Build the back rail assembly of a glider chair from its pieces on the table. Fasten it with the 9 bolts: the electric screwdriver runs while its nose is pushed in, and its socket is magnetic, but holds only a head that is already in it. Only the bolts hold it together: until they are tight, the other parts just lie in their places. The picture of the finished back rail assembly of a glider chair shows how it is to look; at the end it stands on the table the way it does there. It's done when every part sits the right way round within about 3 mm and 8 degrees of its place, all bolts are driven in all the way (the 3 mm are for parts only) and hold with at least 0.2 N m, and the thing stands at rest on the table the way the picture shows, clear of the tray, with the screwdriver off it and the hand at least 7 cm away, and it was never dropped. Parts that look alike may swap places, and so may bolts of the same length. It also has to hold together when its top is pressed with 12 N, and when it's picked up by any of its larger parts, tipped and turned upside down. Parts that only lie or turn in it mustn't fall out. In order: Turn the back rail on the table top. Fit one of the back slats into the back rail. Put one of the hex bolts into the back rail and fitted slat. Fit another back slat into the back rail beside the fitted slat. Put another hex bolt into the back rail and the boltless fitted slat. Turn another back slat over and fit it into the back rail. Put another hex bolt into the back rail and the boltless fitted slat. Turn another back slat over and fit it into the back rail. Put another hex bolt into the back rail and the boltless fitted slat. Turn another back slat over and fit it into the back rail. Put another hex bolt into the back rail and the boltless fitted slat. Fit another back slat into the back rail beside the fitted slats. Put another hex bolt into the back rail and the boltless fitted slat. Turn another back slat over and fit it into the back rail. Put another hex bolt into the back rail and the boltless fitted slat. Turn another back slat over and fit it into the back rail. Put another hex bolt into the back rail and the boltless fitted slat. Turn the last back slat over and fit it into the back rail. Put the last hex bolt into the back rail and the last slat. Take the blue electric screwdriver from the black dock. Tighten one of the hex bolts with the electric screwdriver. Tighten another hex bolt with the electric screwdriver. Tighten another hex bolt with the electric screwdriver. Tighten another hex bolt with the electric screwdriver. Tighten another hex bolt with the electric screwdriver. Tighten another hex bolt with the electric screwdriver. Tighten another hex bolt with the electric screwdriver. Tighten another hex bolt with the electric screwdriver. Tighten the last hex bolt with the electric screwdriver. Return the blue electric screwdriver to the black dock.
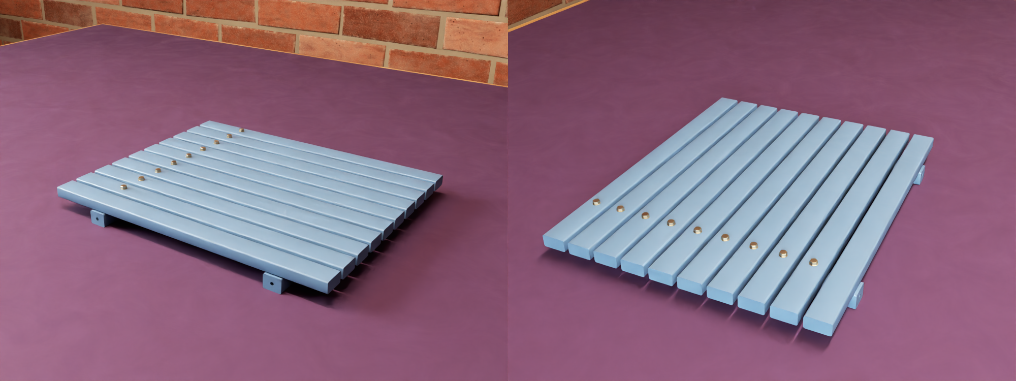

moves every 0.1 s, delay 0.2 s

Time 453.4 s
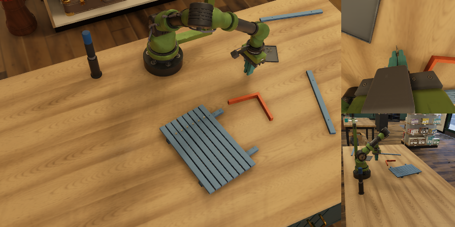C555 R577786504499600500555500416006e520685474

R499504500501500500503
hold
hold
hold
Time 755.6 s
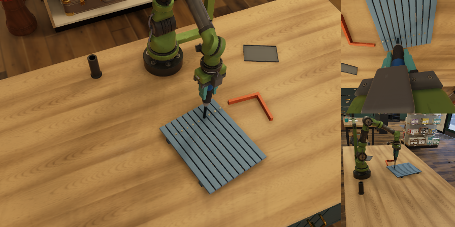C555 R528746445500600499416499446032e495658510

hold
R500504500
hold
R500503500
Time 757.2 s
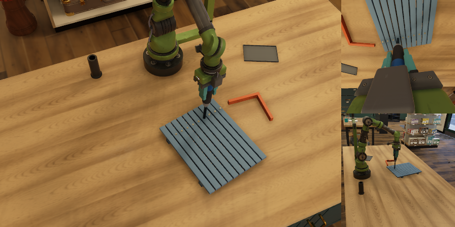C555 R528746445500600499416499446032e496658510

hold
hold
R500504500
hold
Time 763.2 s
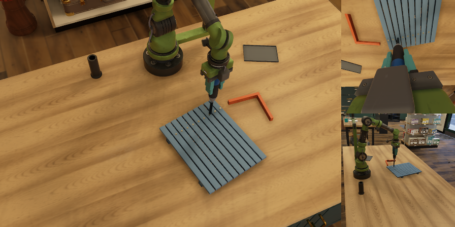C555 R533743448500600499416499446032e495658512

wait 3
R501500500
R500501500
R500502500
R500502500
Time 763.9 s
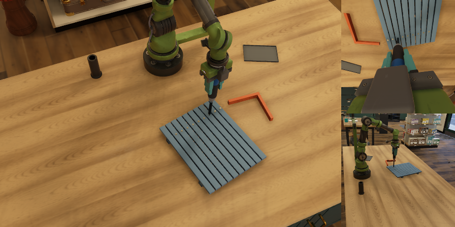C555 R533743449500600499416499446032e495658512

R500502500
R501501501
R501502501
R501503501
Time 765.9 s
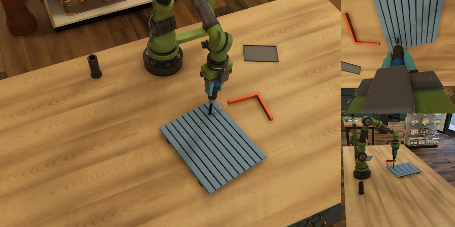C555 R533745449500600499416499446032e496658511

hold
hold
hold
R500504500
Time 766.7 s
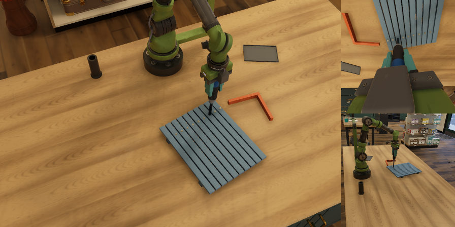C555 R533746449500600499416499446032e496658511

hold
hold
hold
R500504500
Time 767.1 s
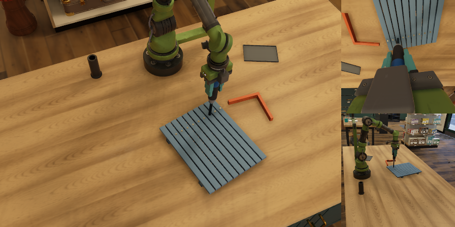C555 R533746449500600499416499446032e496658511

hold
hold
hold
R500504500
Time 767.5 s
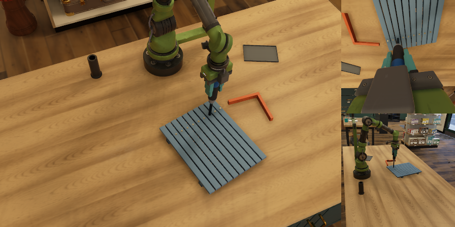C555 R533746449499600499416499446032e496658511

hold
hold
hold
R500504500
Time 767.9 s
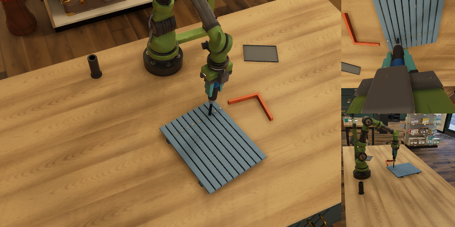C555 R533746449499600499416499446032e496658511

hold
hold
R500504501
hold
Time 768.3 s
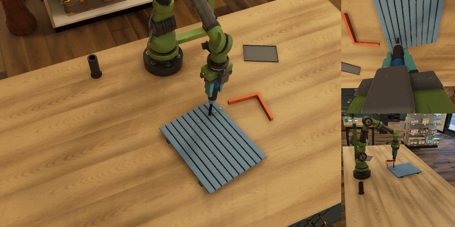C555 R533746449499600499416499446032e496658511

R500504500
hold
hold
R500504500
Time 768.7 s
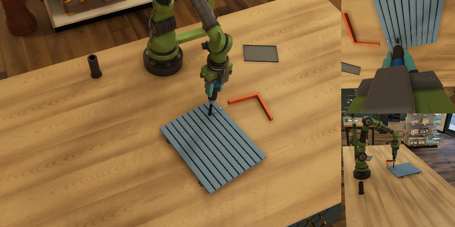C555 R533747449499600499416499446032e496658511

hold
hold
R500504500
hold
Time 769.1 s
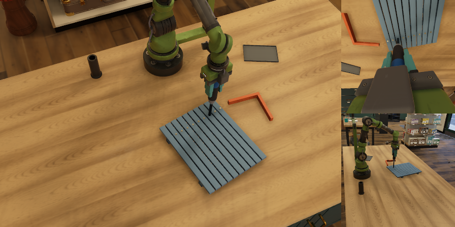C555 R533747449499600499416499446032e496658510

hold
R500504501
hold
R500504500
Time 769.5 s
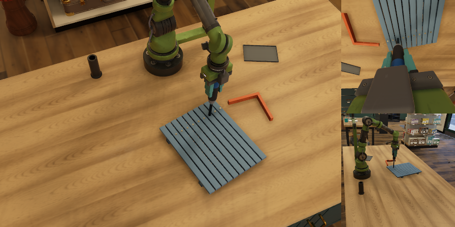C555 R533747449499600499416499446032e496658510

hold
hold
hold
hold
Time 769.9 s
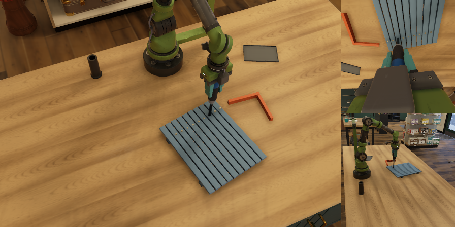C555 R533747449499600499416499446032e496658510

R500504501
hold
hold
R500504500
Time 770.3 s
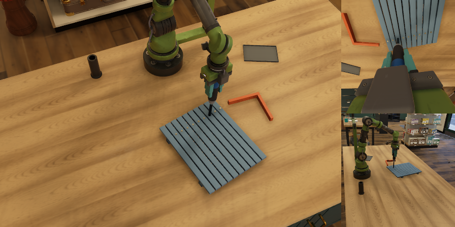C555 R533747449499600499416499445032e496658510

hold
hold
hold
hold
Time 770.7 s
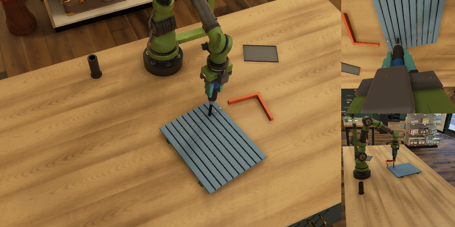C555 R533747449499600499416499446032e496658510

R500502500
R500499500
R500495500
R501491501
R504487501
R507488502
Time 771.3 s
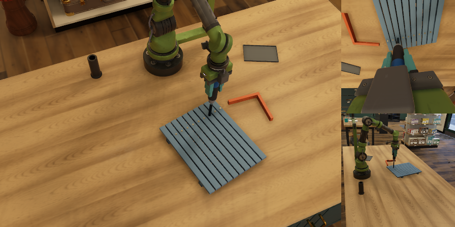C555 R533746449500600499416499446032e496658511

R511491503
R513494504
R511496503
R508498502
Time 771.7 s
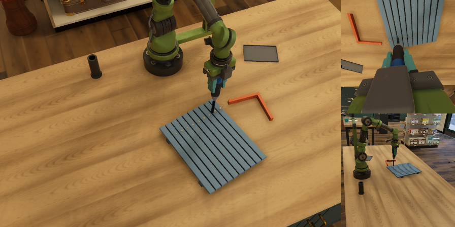C555 R537742450500600499416499446032e496658512

R504499501
hold
R500499500
hold
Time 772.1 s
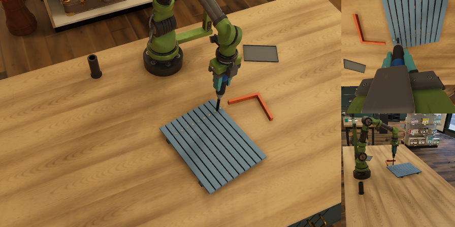C555 R540741451500600499416499446032e497658511

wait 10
R500499501
R499501502
R497503504
R496504504
R497503503
hold
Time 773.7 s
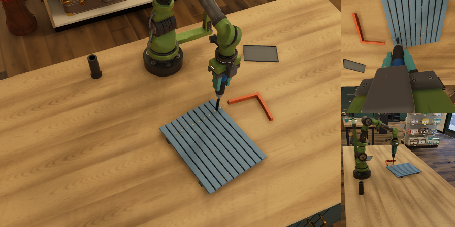C555 R539742452500600499416499446032e496658512

hold
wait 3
R500499499
hold
R499499499
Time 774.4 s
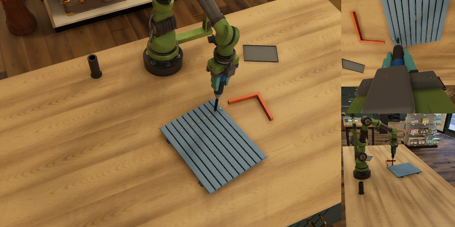C555 R538743453500600499416499446032e496658512

hold
R500499500
hold
hold
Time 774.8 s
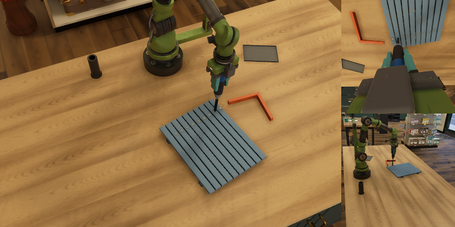C555 R538743452500600499416499446032e496658512

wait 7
R500499501
hold
R500499501
hold
hold
hold
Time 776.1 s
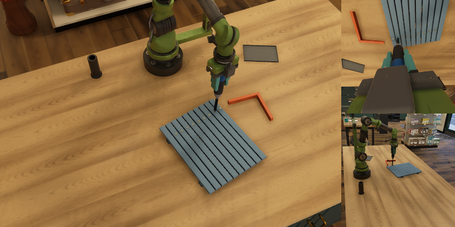C555 R538743453500600499416499446032e496658513

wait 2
R500500500
R500502500
R500502500
R500502500
R500502500
R500501499
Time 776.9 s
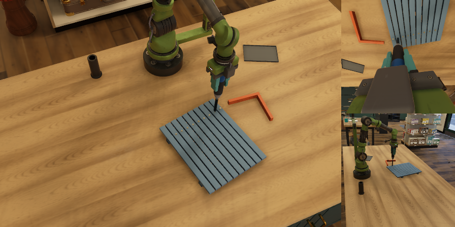C555 R538744453500600499416499446032e496658512

R500502499
R500503499
R500503500
hold
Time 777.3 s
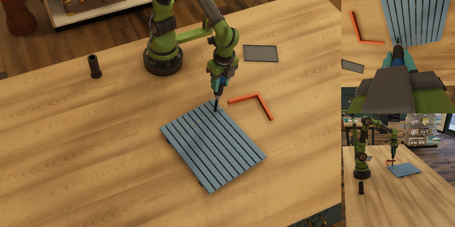C555 R538744452500600499416500446032e496658512

R500503500
hold
hold
hold
R500503501
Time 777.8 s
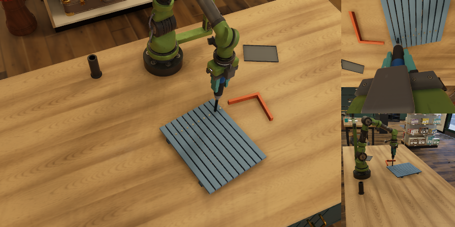C555 R538745452500600499416499446032e496658512

hold
R500503500
hold
R500503500
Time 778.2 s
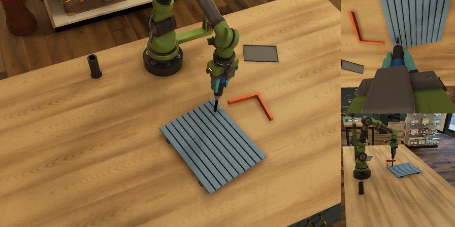C555 R538745452500600499416499446032e497658512

hold
hold
R499503500
hold
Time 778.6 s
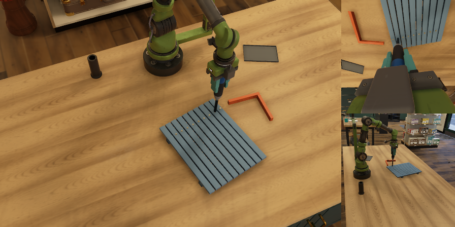C555 R538745452500600499416499446032e497658512

R500503500
R500504500
hold
hold
